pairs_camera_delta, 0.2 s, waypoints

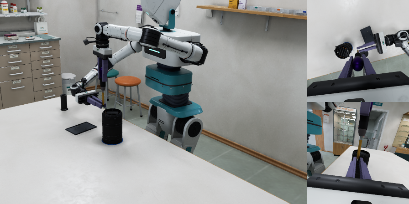R -280 19 1777, 70 34 -62, -71 22 -67, 13. L -267 -126 1716, -4 94 35, -57 -31 76, 35. Base. Camera 805, 4 -94 -35

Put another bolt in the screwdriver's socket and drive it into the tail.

R: position x=+0 y=+1 z=+1 rotation rx=+0.1 ry=+0.1 rz=+0.0 grip=-1 | L: position x=+0 y=-2 z=-1 rotation rx=+0.1 ry=+0.0 rz=+0.1 grip=-35 | base forward=+0 left=+0 turn_left=+0.0
